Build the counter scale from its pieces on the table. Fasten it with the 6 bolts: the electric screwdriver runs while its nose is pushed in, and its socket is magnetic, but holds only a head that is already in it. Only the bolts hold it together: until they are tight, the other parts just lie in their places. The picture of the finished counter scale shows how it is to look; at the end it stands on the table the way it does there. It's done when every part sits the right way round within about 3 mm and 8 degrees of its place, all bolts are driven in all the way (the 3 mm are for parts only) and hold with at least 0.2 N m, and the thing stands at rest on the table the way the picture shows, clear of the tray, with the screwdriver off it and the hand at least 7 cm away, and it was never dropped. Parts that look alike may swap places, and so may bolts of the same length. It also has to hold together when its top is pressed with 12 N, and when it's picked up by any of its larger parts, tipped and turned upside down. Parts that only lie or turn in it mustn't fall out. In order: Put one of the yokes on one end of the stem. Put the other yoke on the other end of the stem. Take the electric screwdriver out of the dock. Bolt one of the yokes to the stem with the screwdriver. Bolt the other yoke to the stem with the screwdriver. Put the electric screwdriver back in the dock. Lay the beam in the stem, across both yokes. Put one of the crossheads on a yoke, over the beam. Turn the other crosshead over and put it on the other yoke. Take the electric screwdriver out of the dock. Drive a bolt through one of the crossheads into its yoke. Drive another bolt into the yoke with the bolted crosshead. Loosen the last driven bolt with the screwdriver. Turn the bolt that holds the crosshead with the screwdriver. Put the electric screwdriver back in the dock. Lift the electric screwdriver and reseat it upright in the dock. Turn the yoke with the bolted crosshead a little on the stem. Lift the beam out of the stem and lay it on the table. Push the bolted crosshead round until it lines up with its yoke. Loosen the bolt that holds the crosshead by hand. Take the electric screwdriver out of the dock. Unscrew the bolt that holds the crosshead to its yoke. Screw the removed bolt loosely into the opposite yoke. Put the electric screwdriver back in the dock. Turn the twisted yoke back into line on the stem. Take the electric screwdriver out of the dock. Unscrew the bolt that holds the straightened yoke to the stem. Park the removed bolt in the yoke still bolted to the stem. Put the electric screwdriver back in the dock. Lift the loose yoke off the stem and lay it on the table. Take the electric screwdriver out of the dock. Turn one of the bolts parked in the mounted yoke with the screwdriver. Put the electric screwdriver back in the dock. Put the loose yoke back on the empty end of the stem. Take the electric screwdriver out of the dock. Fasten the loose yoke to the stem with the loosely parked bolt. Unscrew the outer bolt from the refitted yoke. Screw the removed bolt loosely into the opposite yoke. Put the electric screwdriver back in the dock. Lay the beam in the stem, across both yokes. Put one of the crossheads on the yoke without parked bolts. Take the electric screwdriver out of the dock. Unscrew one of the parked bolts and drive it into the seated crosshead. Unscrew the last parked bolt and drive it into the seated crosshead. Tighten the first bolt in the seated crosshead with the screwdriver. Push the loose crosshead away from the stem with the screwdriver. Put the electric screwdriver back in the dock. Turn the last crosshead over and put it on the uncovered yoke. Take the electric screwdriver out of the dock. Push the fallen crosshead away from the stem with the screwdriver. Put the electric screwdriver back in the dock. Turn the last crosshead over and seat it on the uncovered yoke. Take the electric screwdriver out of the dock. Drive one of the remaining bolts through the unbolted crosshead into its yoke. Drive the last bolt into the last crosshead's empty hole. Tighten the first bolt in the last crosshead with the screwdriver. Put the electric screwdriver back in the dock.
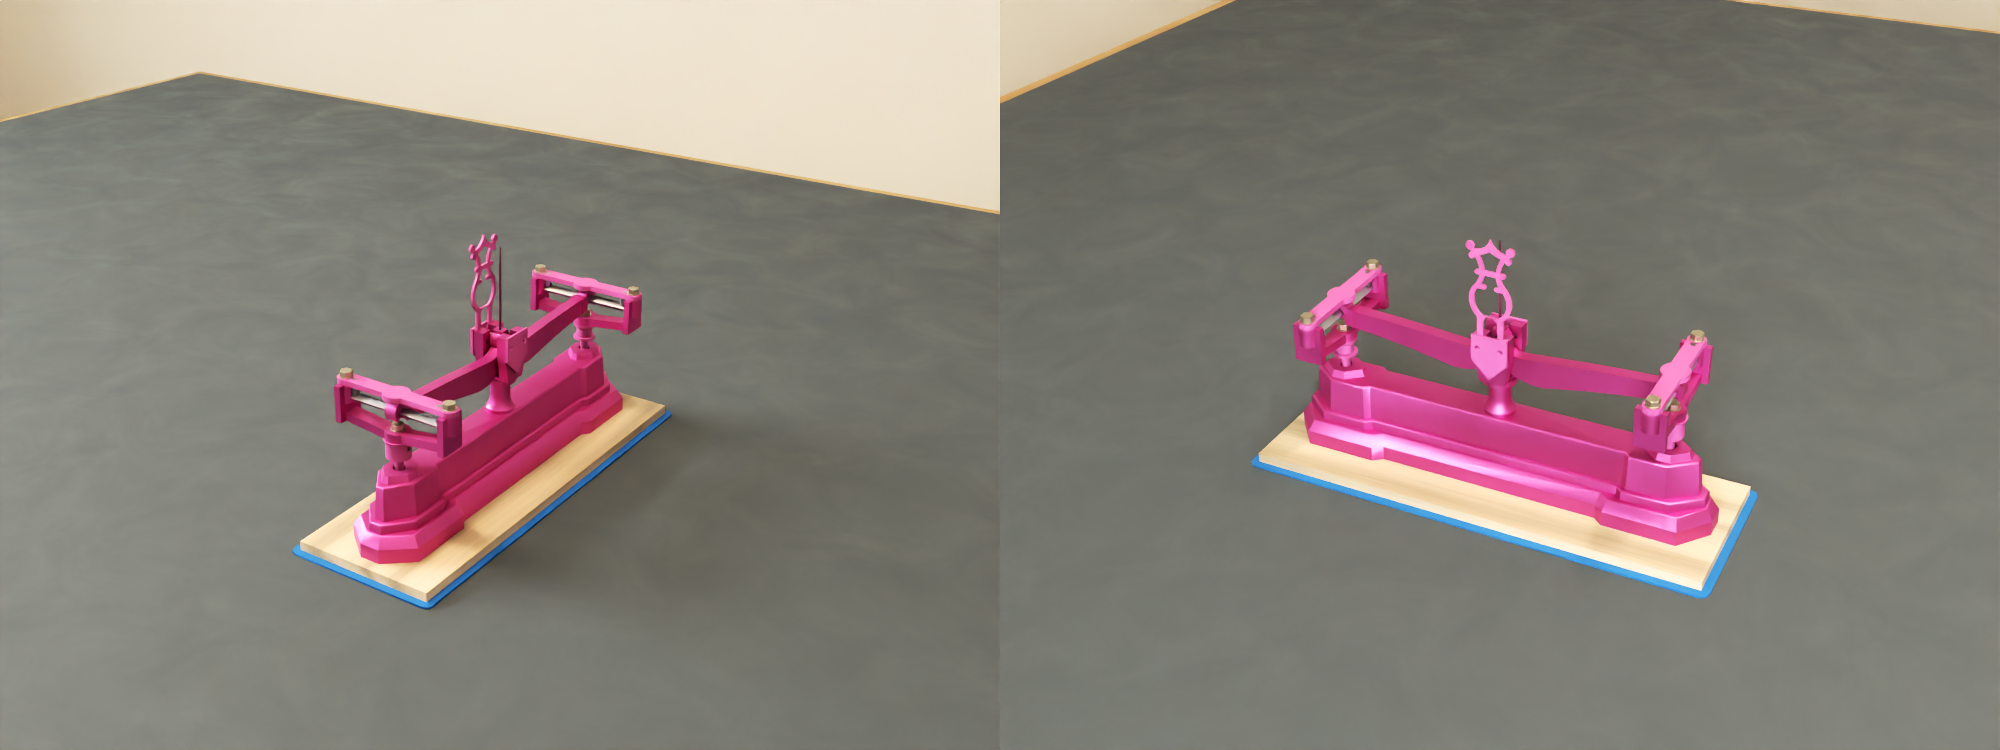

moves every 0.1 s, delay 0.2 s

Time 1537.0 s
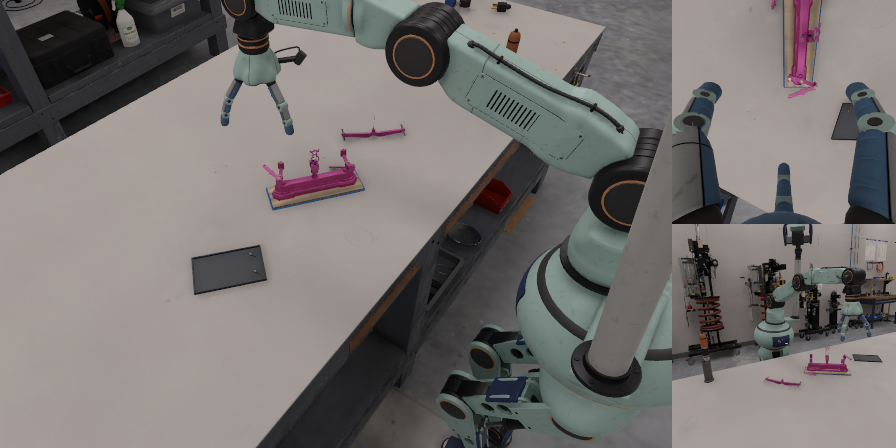C546 R456661477500600499479499402142t500418647i571541647m429541647e531600433

B499524500
B499518499
B500511499
B500505500
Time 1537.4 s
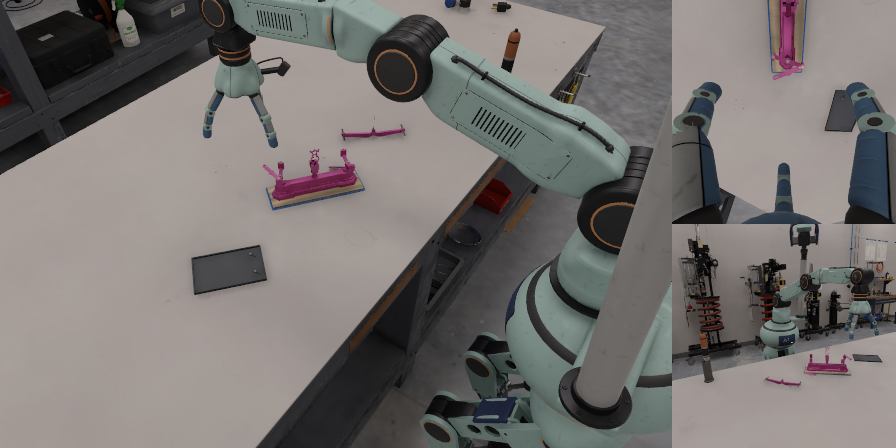C546 R449661467500600499479500402142t500418647i571541647m429541647e525600424

hold
hold
hold
hold
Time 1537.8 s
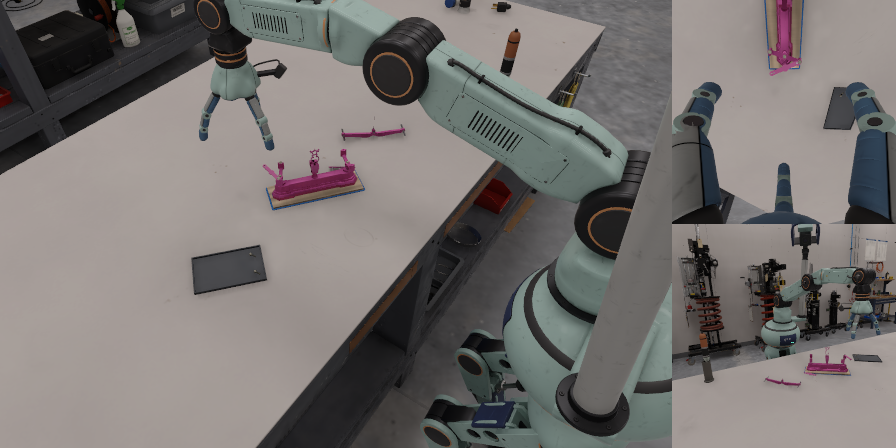C546 R449661467500600499479499402142t500418647i571541647m429541647e524600423

hold
hold
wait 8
R500505500
R499512500
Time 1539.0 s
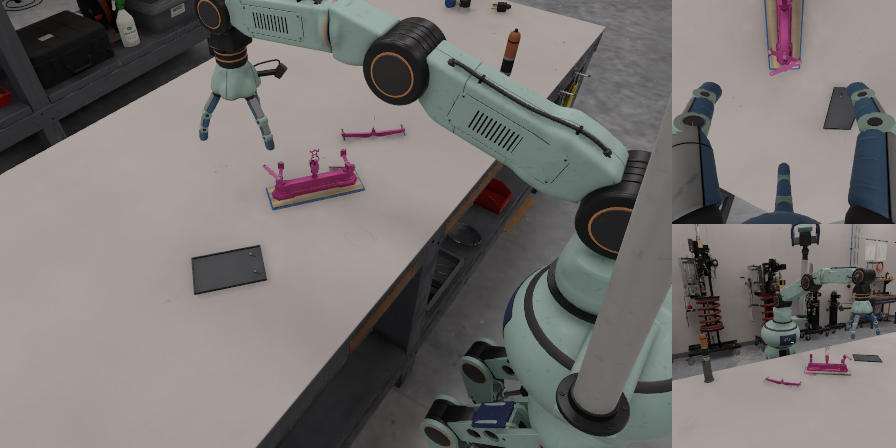C546 R449661467500600499479499402142t500418647i571541647m429541647e524600423

R499522500
R499532500
R498538501
R498541502
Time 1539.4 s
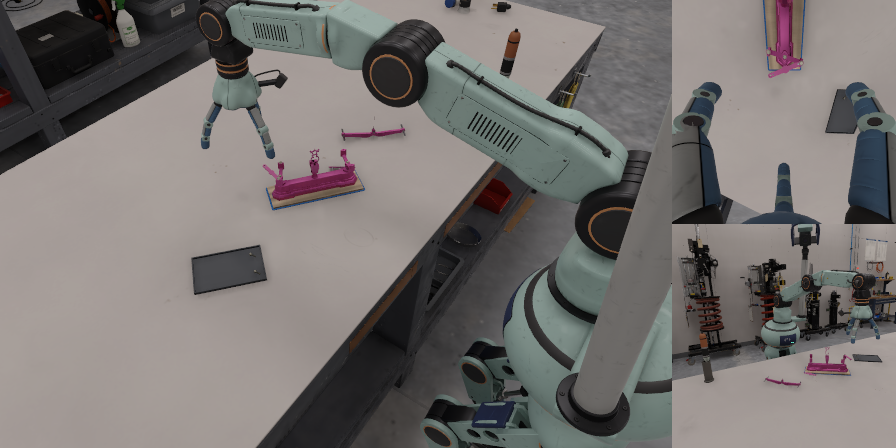C546 R449670467500600499479499402142t500418647i571541647m429541647e524601424

R499538502501499500500
R500530501
R500524500
R500521500
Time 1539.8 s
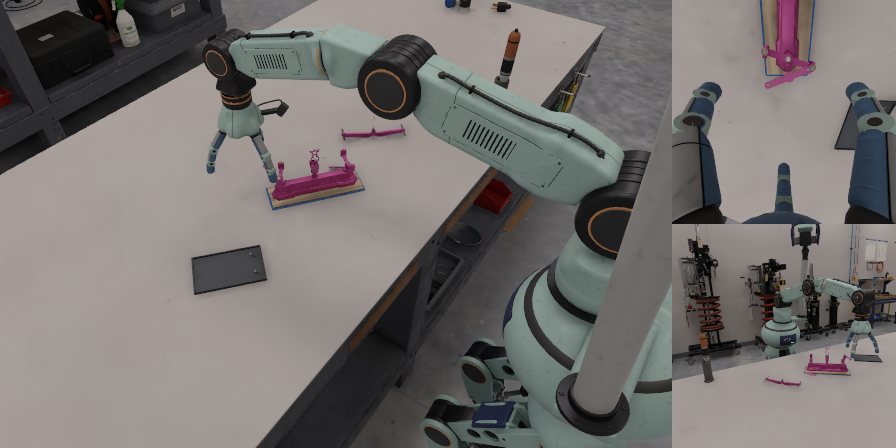C546 R448686467500600500479500402142t500418647i571541647m429541647e522608425

R500520500
R500519500
R500517500
R500515500
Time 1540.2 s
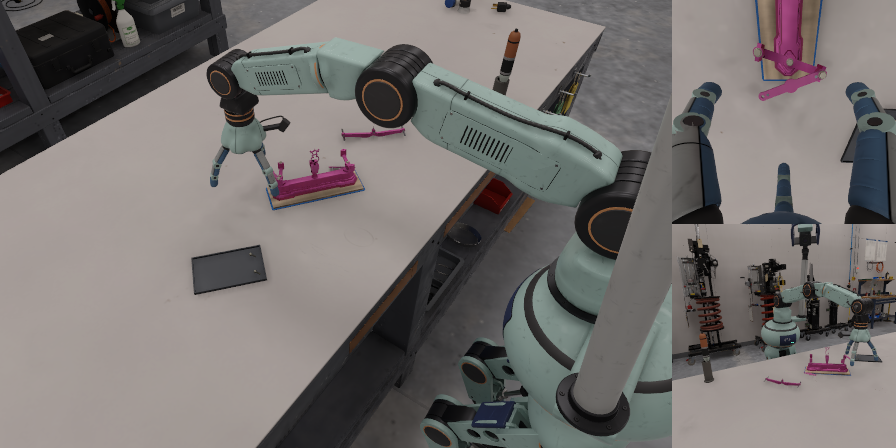C546 R448695467500600500479500402142t500418647i571541647m429541647e522612425

R500511500
R500507500
R499503500
hold
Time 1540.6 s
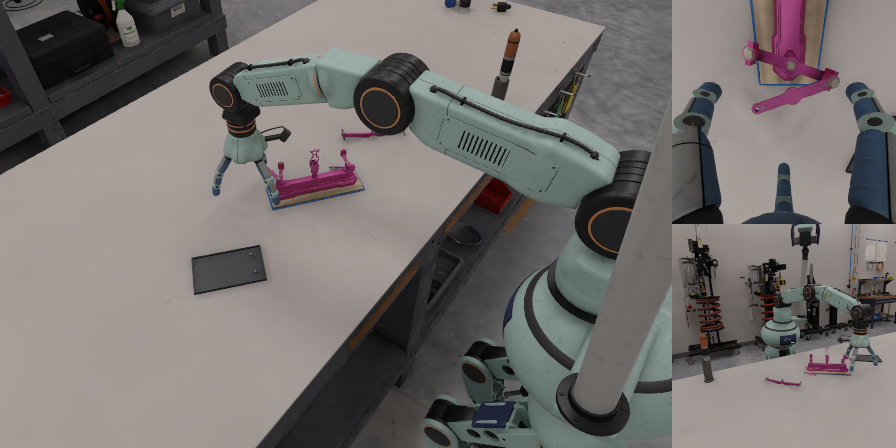C546 R448700467500600500479500402142t500418647i571541647m429541647e521615425

R500500500
hold
hold
hold
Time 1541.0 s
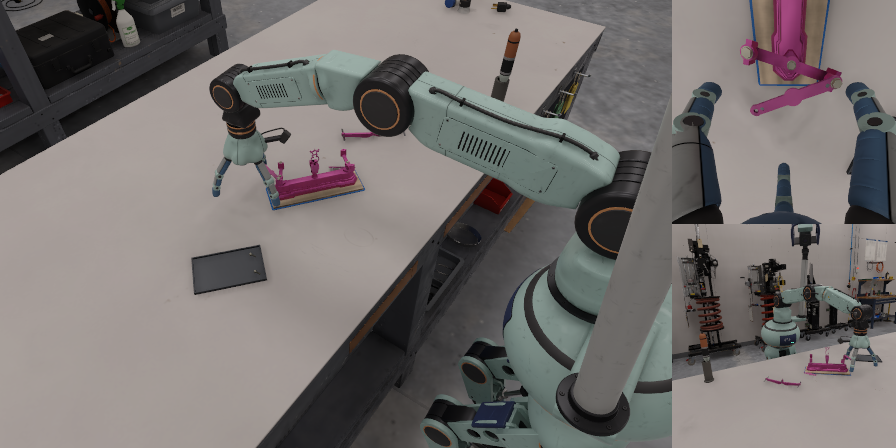C546 R448700467500600500479500402142t500418647i571541647m429541647e521615425

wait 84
R500499500
R500496500
R500491500
R500487500
R501483499t500503501i497498501m503499501
R501479499t500508502i491495503m509495503
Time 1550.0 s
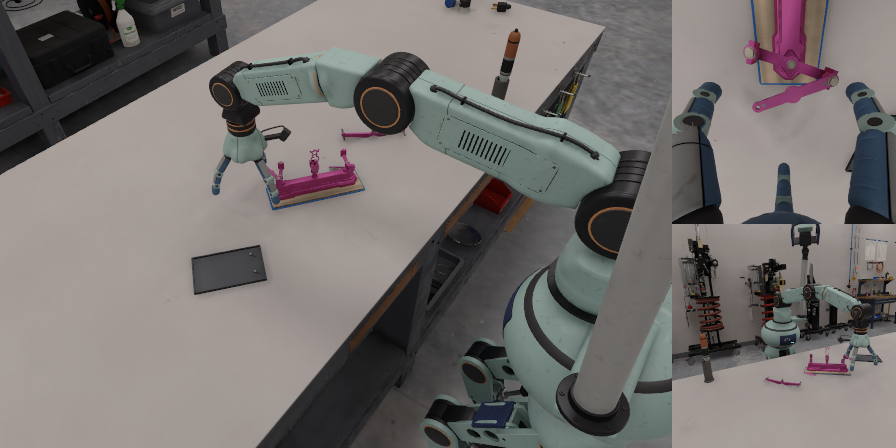C546 R448698467500600500479500402142t500418647i571541647m429541647e521613425

R501478500500502500500t500516504i480489505m520489505
R501481500499506500500t500527504i465480504m535480504
R502485501499512500500t500525502i467481501m533481501
R504489503500518500500t500526498i466480494m534480494
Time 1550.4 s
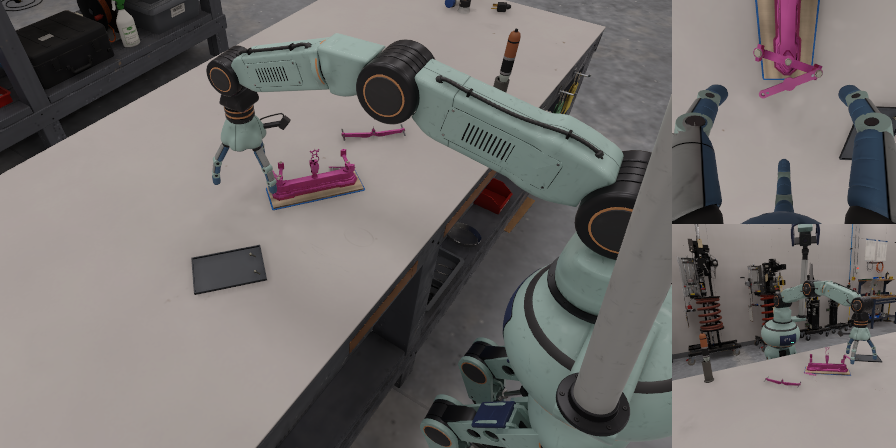C546 R448689467500600500477500403117t500431650i557533651m444533651e522607425

R506492503500523500500t500517496i477487490m523487490
R508495503500527500500t500536484i470482477m530482477
R508496503500528500500t500533484i476486480m523486480
R507498503500525500500t500492501i521512506m479512506
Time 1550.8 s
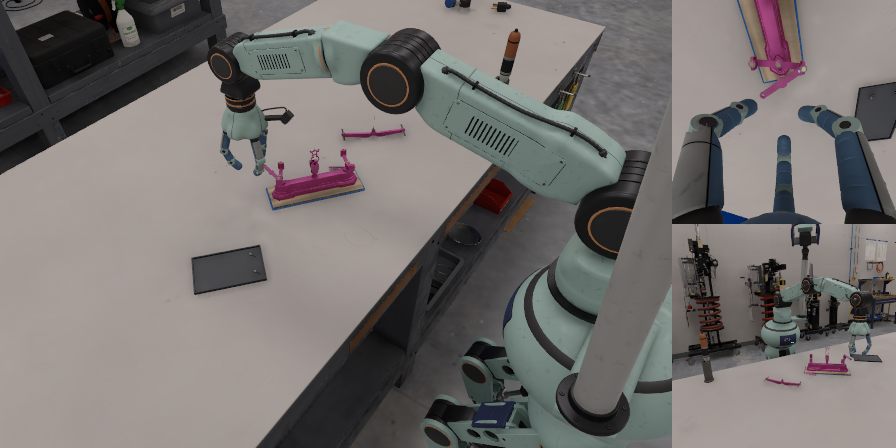C546 R450684468500600500449500414035t500463648i517510644m483510644e524602425

R505499503500520500500
R504500502500513500500
R502500501500508500500
hold
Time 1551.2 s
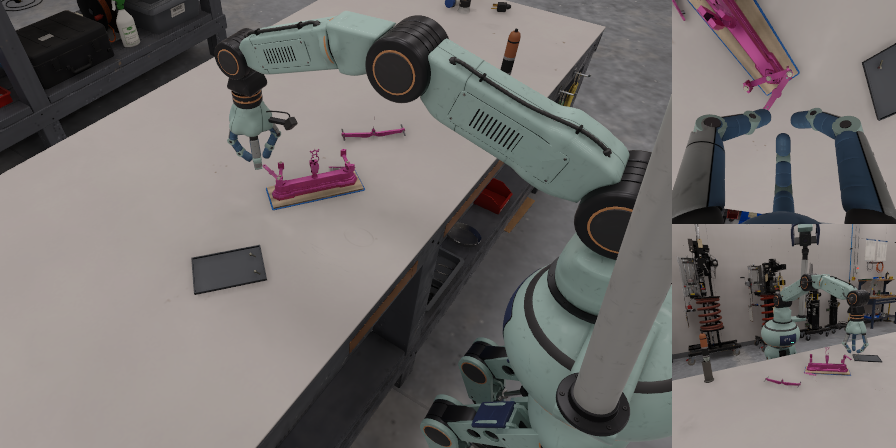C546 R453684469500600500423500436048t500465646i527515645m473515645e526599425

hold
R500500500
hold
hold
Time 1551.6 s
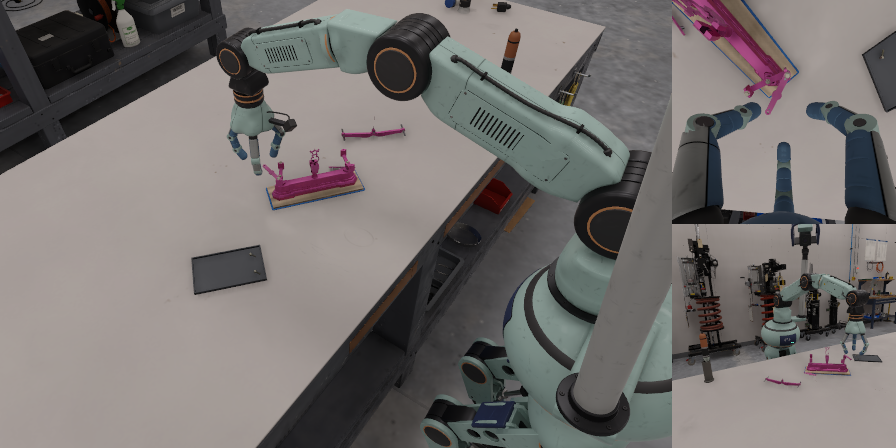C546 R454683470500600500420500440059t500462647i533519646m467519646e526599425

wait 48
R500501500
R500504500499502500500
R499507501499503500500
R498511502500504500500
R498513502500505500500
R499512501500505500500
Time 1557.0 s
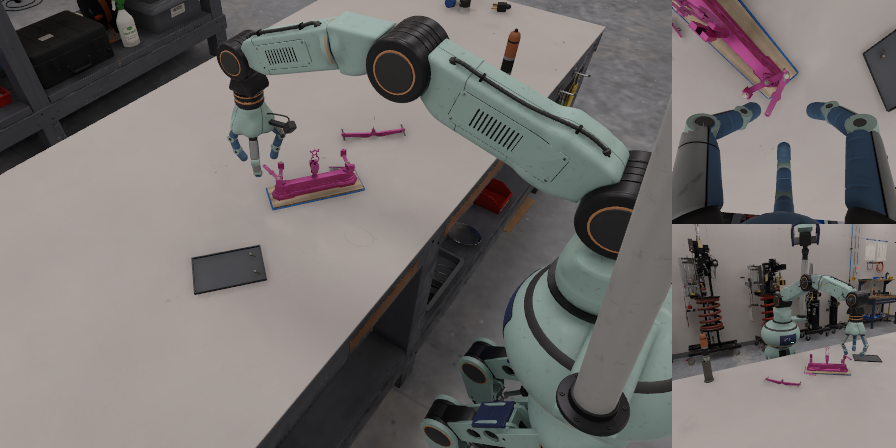C546 R453686470500600499418499442059t500462647i533519646m467519646e525602426

R499510500500504500500
R499507500
R500506500
R500504500
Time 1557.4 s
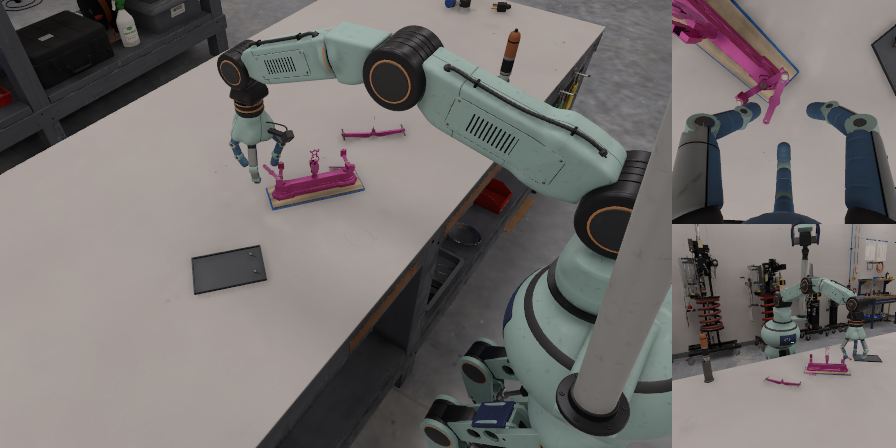C546 R453690470500600499415500448059t500462647i533519646m467519646e524605426

R500503500
hold
hold
hold
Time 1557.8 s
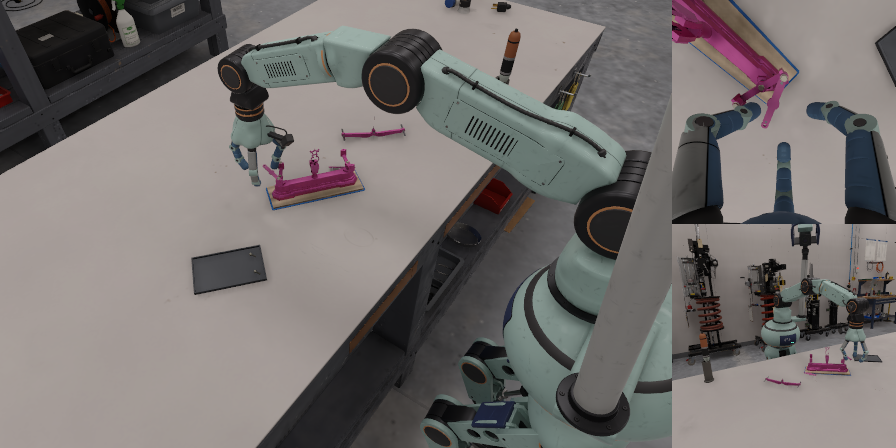C546 R453692470500600499415499448059t500462647i533519646m467519646e524606427

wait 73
R500500499500499500500
R500500499500498500500
R500500498500497500500
R500500498500496500500
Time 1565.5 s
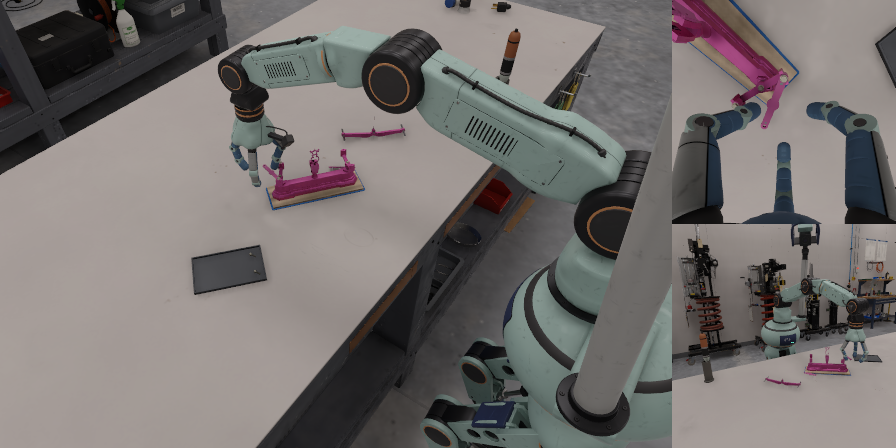C546 R453692470500600499415499447059t500462647i533519646m467519646e524606427

R499499498500495500500
R499499498500496500500
R500500498500496500500
R500500498500496500500
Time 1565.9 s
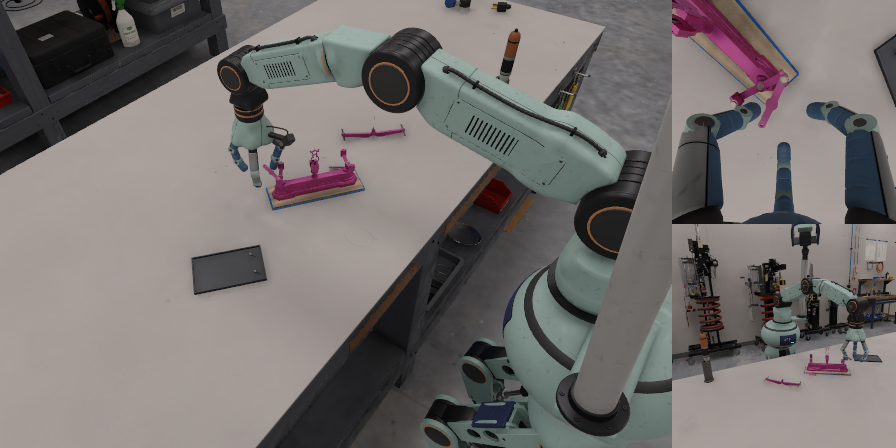C546 R452692469500600499419499442059t500462647i533519646m467519646e524605426

R500500499500497500500
R500500499500498500500
hold
R500499500
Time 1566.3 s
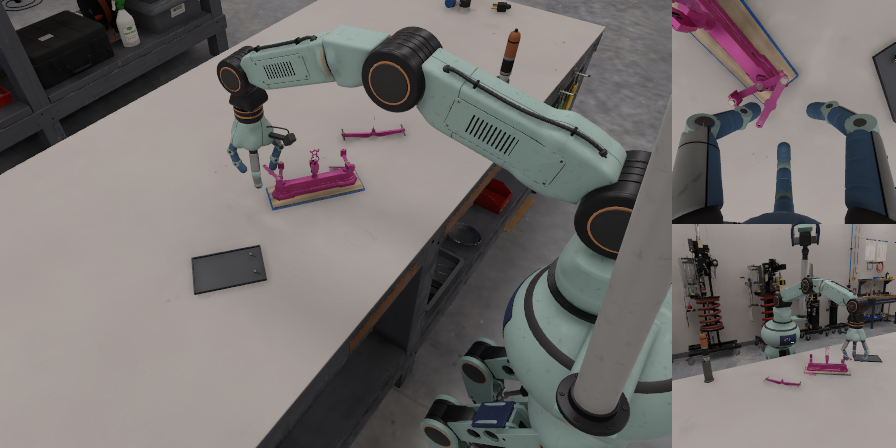C546 R453692468500600499422499438059t500462647i533519646m467519646e524604426

hold
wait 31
R500500499500499500500
R499501499
R499500499501498500500
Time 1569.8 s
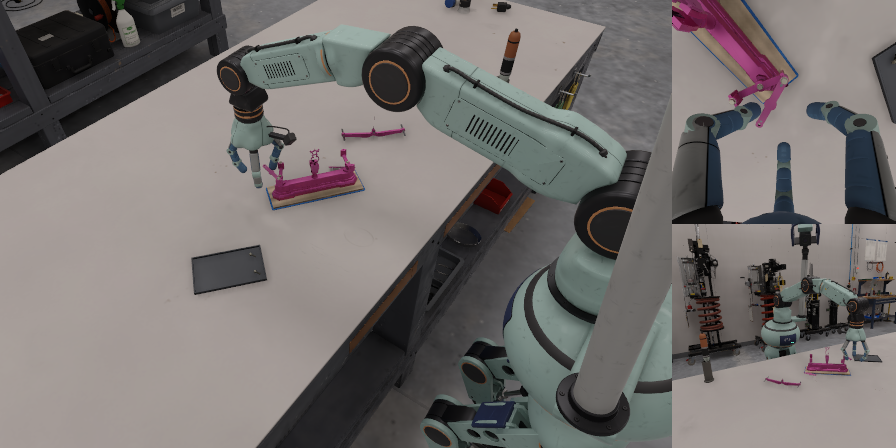C546 R453692468500600499422499437059t500462647i533519646m467519646e524604426

R499500499
R500500499500499500500
Rt500501500
hold
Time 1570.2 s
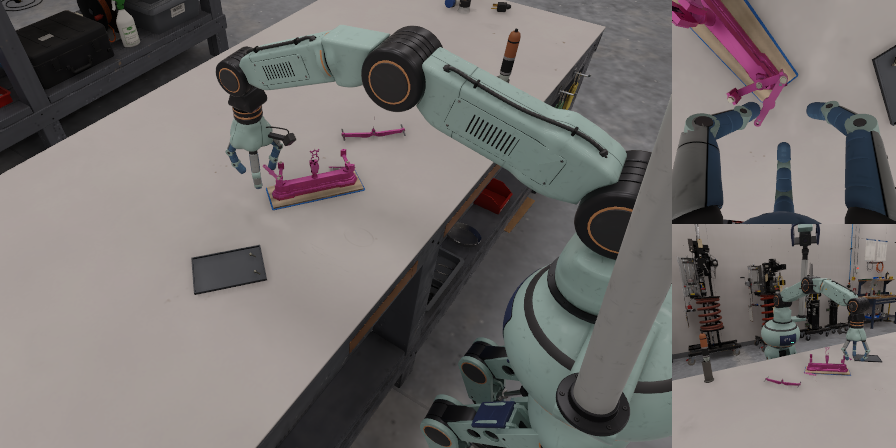C546 R452692468500600500424500435060t500461647i533519646m467519646e524604425

hold
hold
Rt500502500
hold
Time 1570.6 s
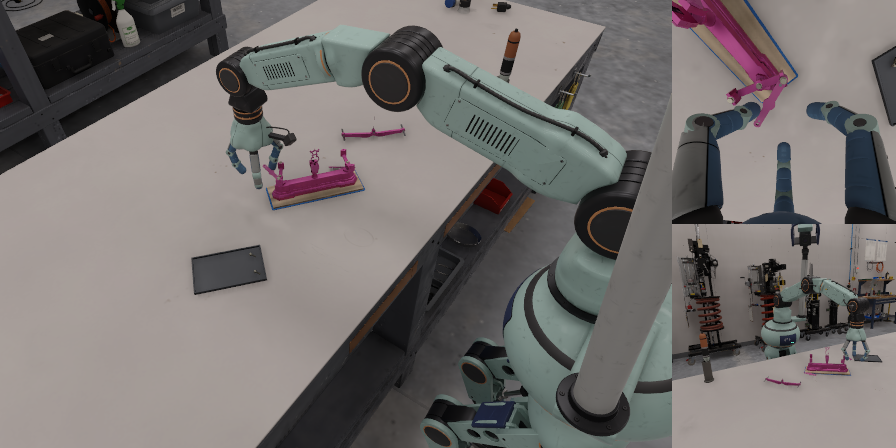C546 R452692468500600500424500435060t500461647i533519646m467519646e524604425

hold
hold
hold
hold
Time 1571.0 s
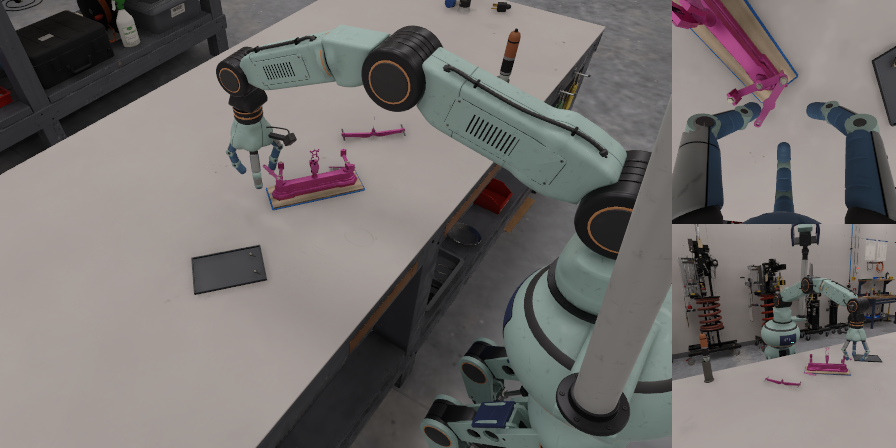C546 R452692468500600500424500435059t500462647i533519646m467519646e524604425

hold
hold
hold
hold
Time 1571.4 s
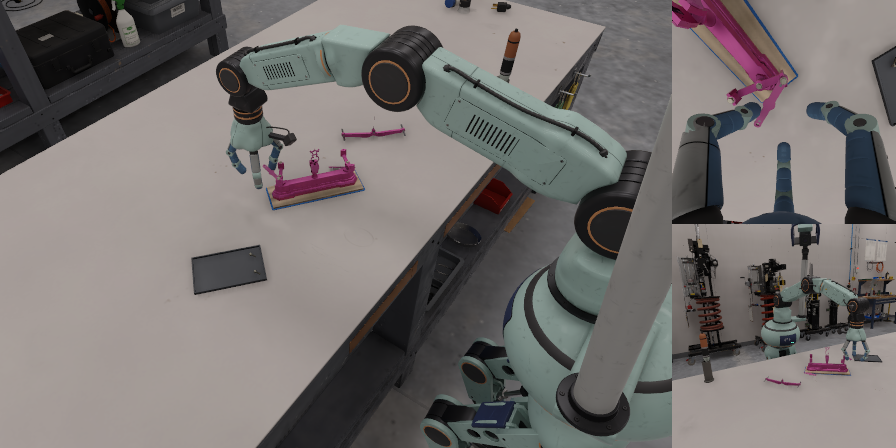C546 R452692468500600500424500435059t500462647i533519646m467519646e524604425

hold
Rt500502499
hold
hold
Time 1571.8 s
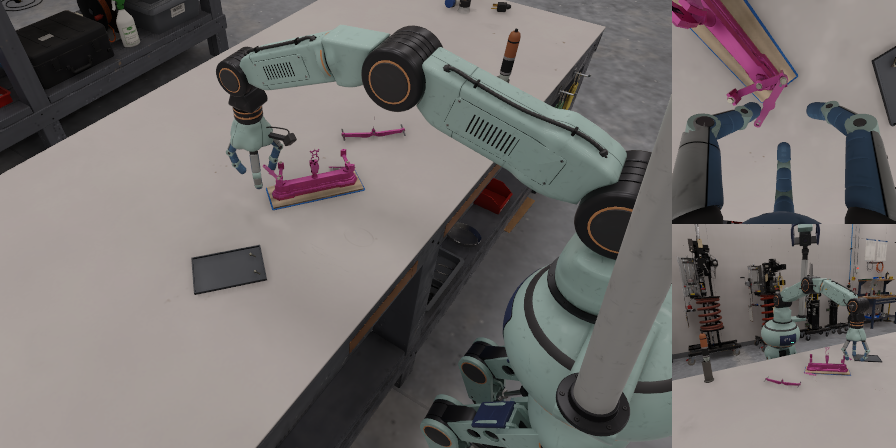C546 R452692468500600500424500435059t500462647i533519646m467519646e524604425

hold
hold
hold
hold
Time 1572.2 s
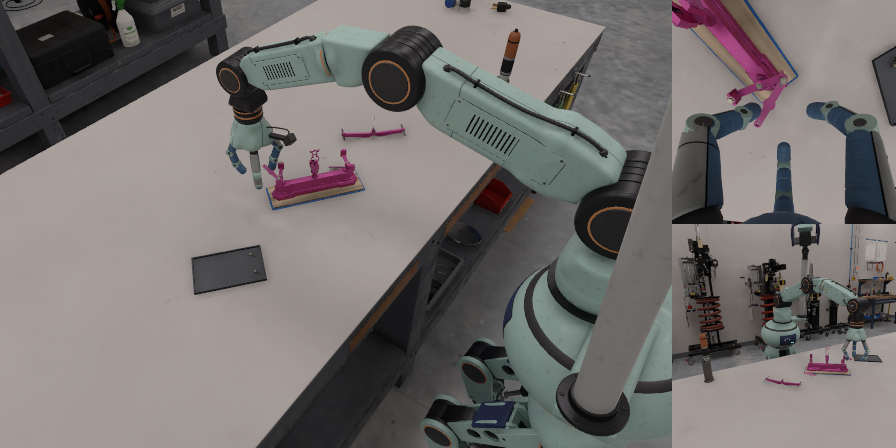C546 R452692468500600500424500435059t500462646i533519646m467519646e524604425

hold
Rt500501500
hold
hold
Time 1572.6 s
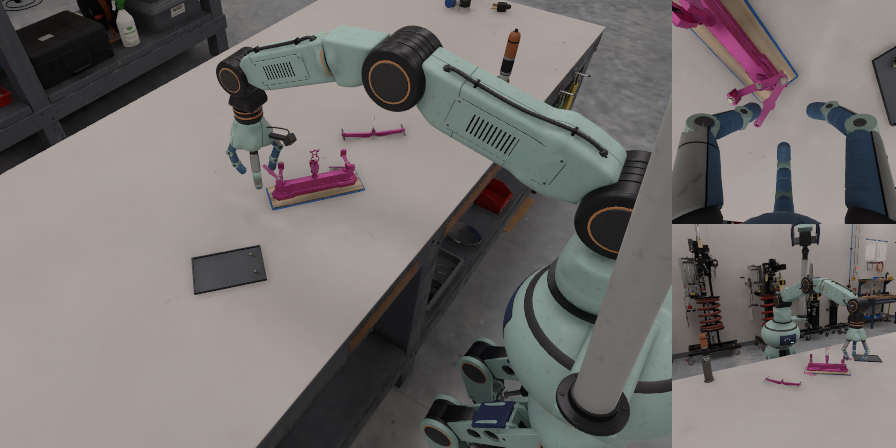C546 R452692468500600500424500435059t500462646i533519646m467519646e524604425

hold
hold
hold
Rt500502500
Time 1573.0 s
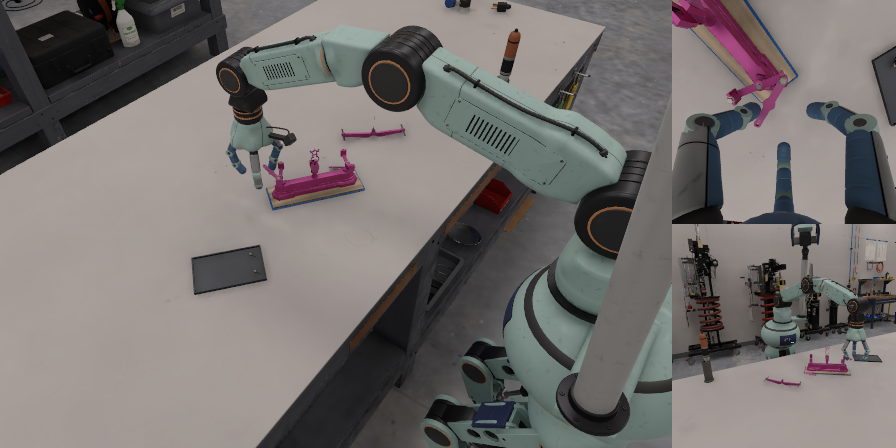C546 R452692468500600500424500435060t500462646i533519646m467519646e524604425

hold
hold
hold
hold
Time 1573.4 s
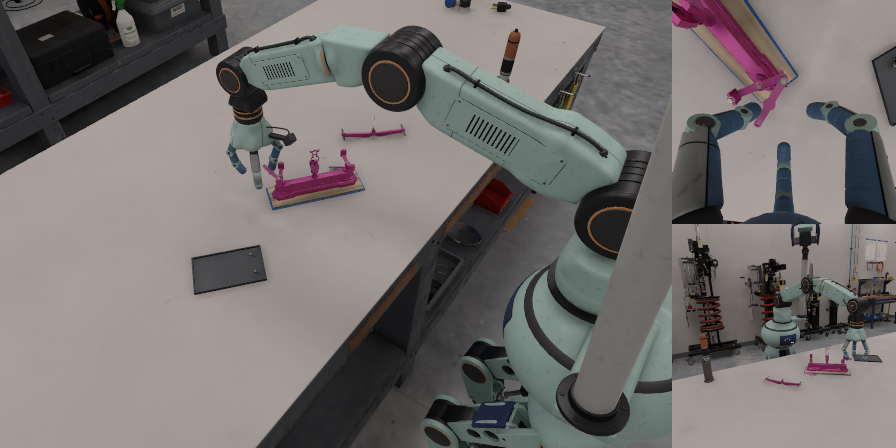C546 R452692468500600500424500435059t500462647i533519646m467519646e524604425

hold
hold
hold
hold
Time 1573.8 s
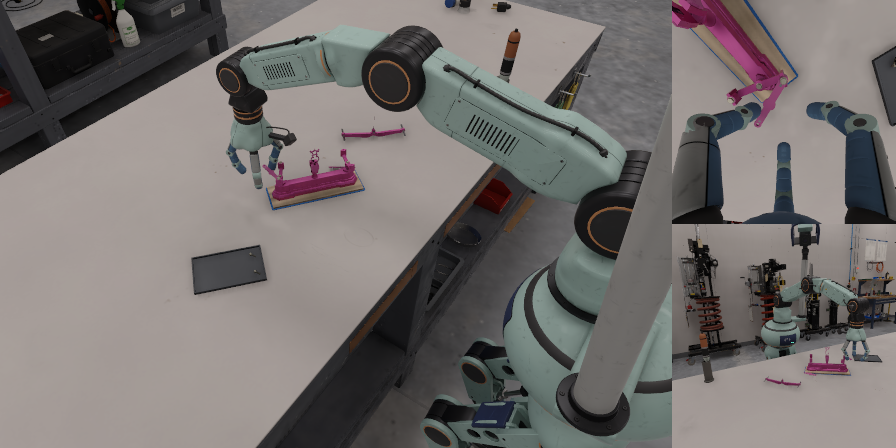C546 R452692468500600500424500435059t500462647i533519646m467519646e524604425

hold
hold
hold
hold
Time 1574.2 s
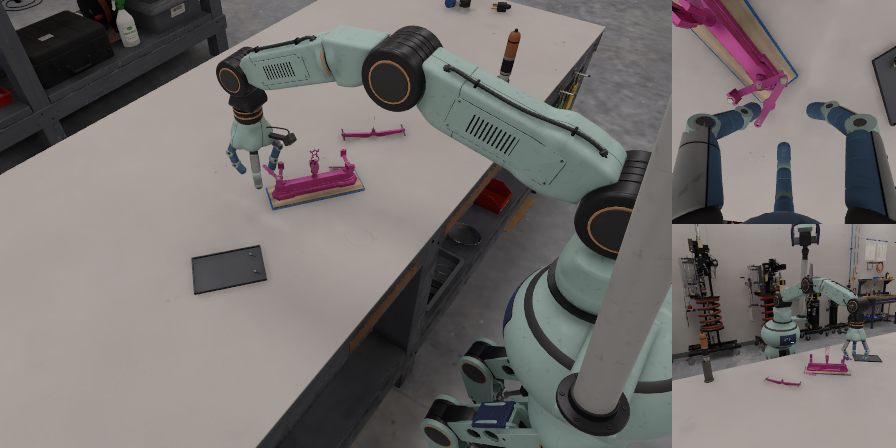C546 R452692468500600500424500435059t500462647i533519646m467519646e524604425

Rt500501500
hold
R499500499500499500500
hold
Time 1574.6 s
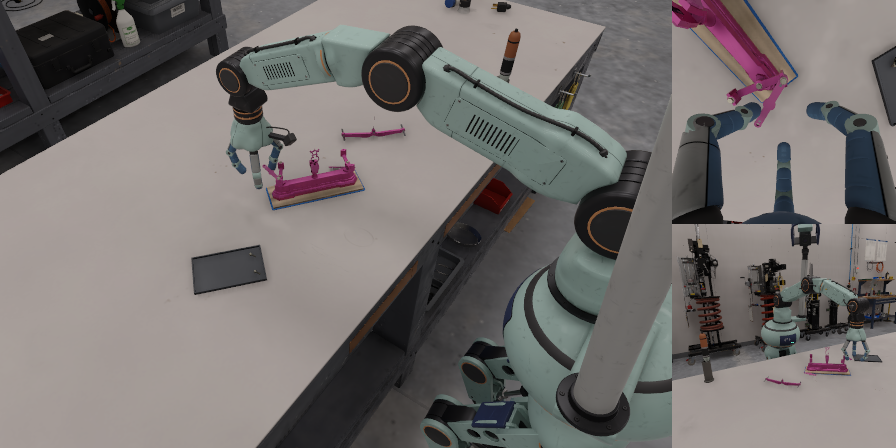C546 R452692468500600500424500435059t500462647i533519646m467519646e524604425

R499500499500498500500
hold
R499500499500499500500
Rt500503499
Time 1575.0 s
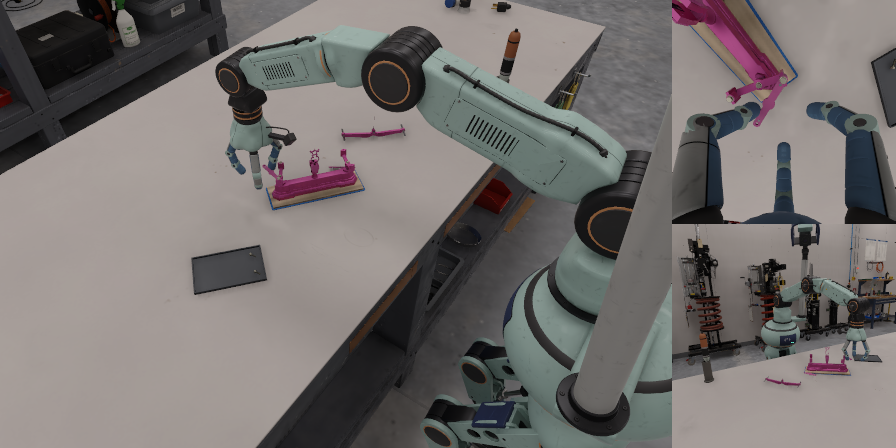C546 R452692468500600500425500433060t500461647i533519646m467519646e524604425

hold
hold
hold
Rt500504499
